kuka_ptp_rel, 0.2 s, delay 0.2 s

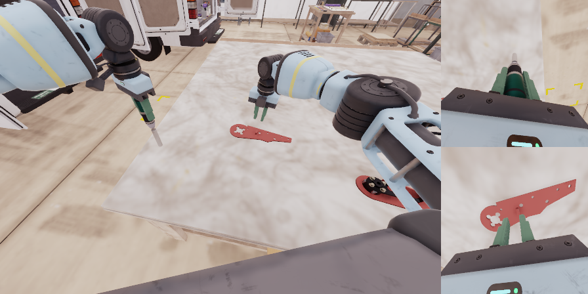R joints 121 20 -102 39 100 -83 -124, 696 -275 94, 0 0 -100, -62 -79 0, 22. L joints 133 21 -96 67 102 -94 -2, 622 148 218, 0 0 -100, 74 67 0, 30. Torso joints 362. Base. Head -10 49. Camera 207 -14 499, 64 -11 -76, -17 -98 0

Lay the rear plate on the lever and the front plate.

R: PTP_REL {A1 -1.27, A2 1.05, A3 0.09, A4 2.62, A5 -0.96, A6 1.55, A7 -0.20}
L: PTP_REL {A1 -0.01, A2 0.08, A3 0.01, A4 0.05, A5 0.00, A6 0.02, A7 -0.02}
L: GRIP(0.0)
